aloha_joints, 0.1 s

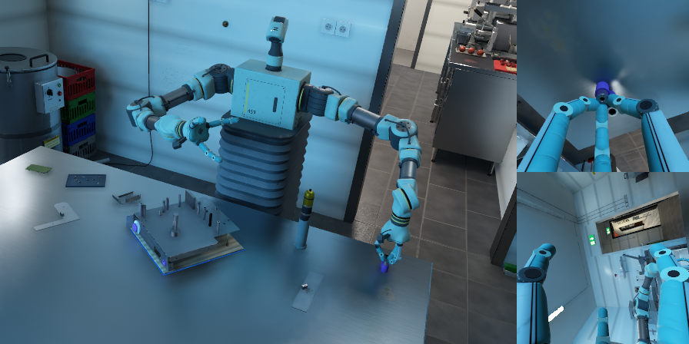R joints 66 37 -67 104 12 9 -73, 573 19 406, 36 89 28, -63 45 -63, 142, tips 0 -82 147, 71 41 147, -71 41 147. L joints 94 72 -122 68 -98 75 -117, 432 615 45, 0 0 -100, 2 -100 0, 4, tips 0 15 145, 6 -9 144, -3 -3 141. Torso joints 341. Base. Camera 1908 573 1025, -85 -26 -46, -35 93 11
[1.640, 1.249, -2.137, 1.188, -1.719, 1.316, -2.033, 0.03, 0.000, 0.015, 0.145, 0.006, -0.009, 0.144, -0.003, -0.003, 0.141, 1.155, 0.654, -1.164, 1.815, 0.216, 0.163, -1.276, 1.00, 0.000, -0.082, 0.147, 0.071, 0.041, 0.147, -0.071, 0.041, 0.147, 0.341, 0.000, 0.000, 0.000]

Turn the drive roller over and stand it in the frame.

[1.634, 1.247, -2.137, 1.184, -1.716, 1.311, -2.032, 0.00, 0.000, 0.003, 0.140, 0.000, 0.004, 0.138, 0.000, 0.001, 0.138, 1.082, 0.718, -1.130, 1.815, -0.046, 0.385, -1.407, 1.00, 0.000, -0.082, 0.147, 0.071, 0.041, 0.147, -0.071, 0.041, 0.147, 0.342, 0.000, 0.000, 0.000]
